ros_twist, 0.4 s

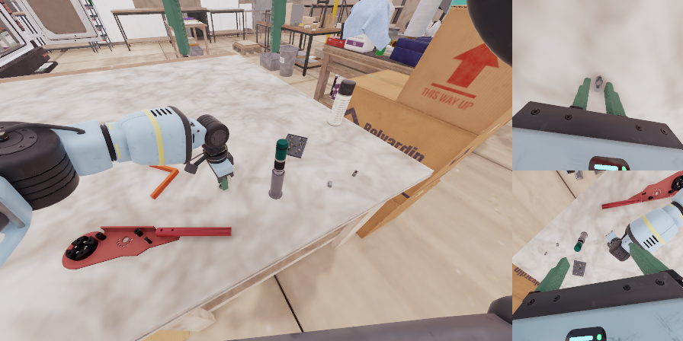R 498 7 434, 0 0 -100, 0 100 0, 110. L 602 80 21, -1 0 -100, 88 47 0, 27. Base. Head -4 46. Camera 217 -6 479, 69 -5 -72, -8 -100 0

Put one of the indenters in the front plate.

right_twist: {linear: {x: 0.000, y: 0.000, z: 0.000}, angular: {x: 0.00, y: 0.00, z: 0.00}}
right_gripper: {position: 0.110}
left_twist: {linear: {x: 0.000, y: 0.000, z: 0.000}, angular: {x: 0.00, y: 0.00, z: 0.00}}
left_gripper: {position: 0.021}
cmd_vel: {linear: {x: 0.000, y: 0.000}, angular: {z: 0.000}}
head: {pan: 0.00, tilt: 0.00}
